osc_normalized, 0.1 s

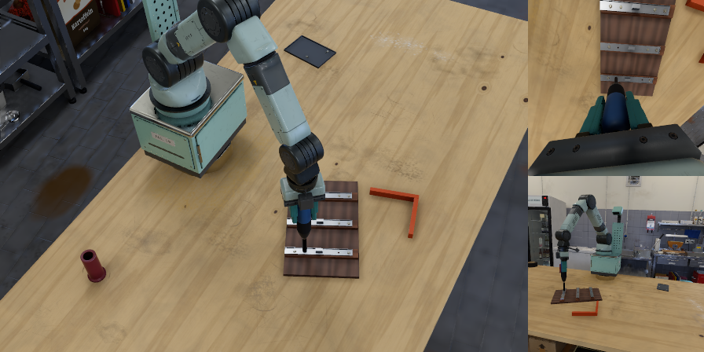R 446 -176 177, 0 0 -100, 76 65 0, 36. Camera 917 -1001 1465, -37 53 -77, 86 51 -6

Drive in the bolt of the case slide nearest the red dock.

[0.000, 0.000, 0.000, 0.000, 0.000, 0.000, 1.00]
